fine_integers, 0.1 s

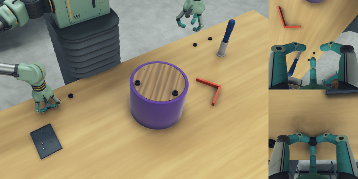R 299 -327 0, 0 0 -100, -51 -86 0, 20, tips 0 -19 132, 15 8 132, -15 7 132. L 429 388 286, 0 0 -100, -50 -87 0, 42, tips 0 29 133, 25 -15 133, -25 -15 132. Base. Camera 1130 -341 973, -56 34 -76, 51 86 0
29862,-32726,-18,30286,-8266,22,1956,0,-1921,13189,1542,802,13225,-1501,742,13183,42928,38794,28584,30331,-8095,39,4230,0,2911,13294,2520,-1482,13285,-2502,-1488,13250,0,0,0

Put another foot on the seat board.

29902,-32808,472,30307,-8280,10,511,0,-1600,13032,1011,449,12918,-1001,468,12889,42925,38799,28577,30336,-8101,34,4224,0,2999,13329,2492,-1476,13273,-2514,-1504,13252,1,-2,1
